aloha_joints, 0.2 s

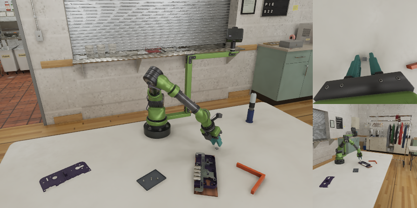R joints 26 44 63 126 -34 26 105, 281 253 40, -7 49 -87, 88 43 17, 28. Camera 1160 -344 725, -88 26 -40, 29 96 -2
[0.452, 0.765, 1.093, 2.199, -0.590, 0.455, 1.825, 0.29]

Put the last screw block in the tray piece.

[0.381, 0.674, 1.057, 2.239, -0.692, 0.405, 1.798, 0.46]
